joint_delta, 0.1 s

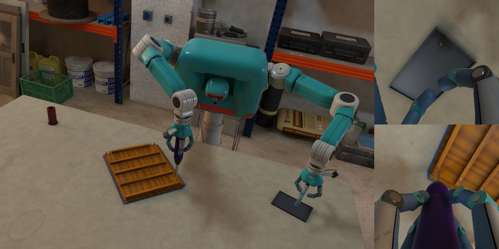R joints 111 30 -108 69 -56 70 31, 538 -80 199, 0 2 -100, -94 -34 0, 29, tips 0 -21 123, 21 0 123, 0 22 122, -21 0 122. L joints 63 74 -72 88 -92 74 90, 490 440 78, 3 2 -100, 48 88 3, 9, tips 0 11 111, 96 0 109, 0 -11 111, -96 0 109. Torso joints 412. Base. Camera 1486 69 915, -84 -12 -53, -21 97 12

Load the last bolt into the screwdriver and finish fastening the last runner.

R501501500501500501500485t501524486i465500476m506468479r531500481 L485473490439479487570501t500500500i500500500m500500500r500500500 B500500500
